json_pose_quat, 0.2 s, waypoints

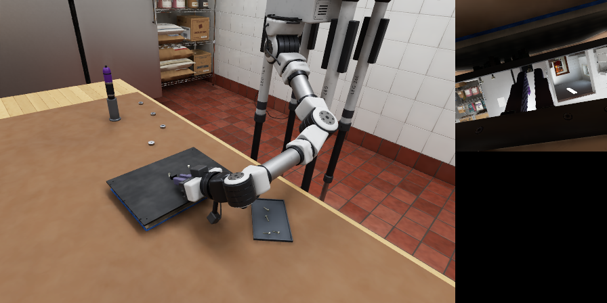R 769 117 51, 10 -92 -38, 99 10 4, 11. Base. Camera 1101 641 529, -59 -61 -52, -74 67 6
{"arm": {"position": [0.769, 0.117, 0.051], "rotation": [0.421, 0.566, 0.609, -0.362], "gripper": 0.011}, "base": [0.000, 0.000, 0.000]}

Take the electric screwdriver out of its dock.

{"arm": {"position": [0.768, 0.102, 0.077], "rotation": [0.412, 0.574, 0.613, -0.353], "gripper": 0.051}}
